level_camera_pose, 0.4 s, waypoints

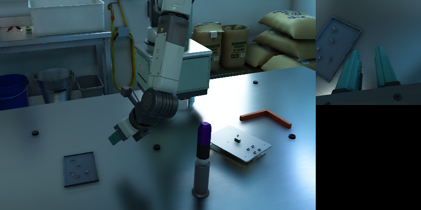R -124 515 824, -57 71 42, 59 -1 81, 24. Camera 1364, 0 44 90, 100 1 0
R469629456443571542559499581024

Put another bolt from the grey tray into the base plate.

R444639450414547521523500597024
